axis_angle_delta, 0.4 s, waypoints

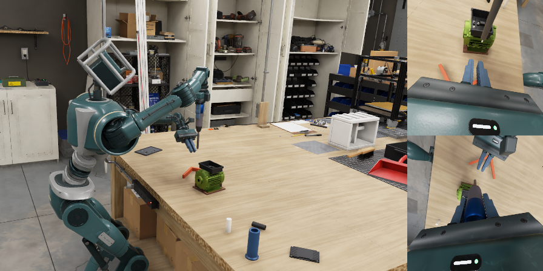R 518 -53 341, 0 0 -100, 78 62 0, 35. L 519 3 144, 4 -80 -59, -100 -5 0, 9. Base. Camera -425 -1723 795, 48 83 -28, 87 -49 6

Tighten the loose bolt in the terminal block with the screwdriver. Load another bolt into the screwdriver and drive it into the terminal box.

right position: -0.7 -9.2 0.1; rotation: 0.01 -0.01 1.00 20.3; gripper: 0.0
left position: -0.6 6.3 -1.3; rotation: 0.23 0.07 0.97 29.9; gripper: 1.0
base: 0.0 0.0 0.0
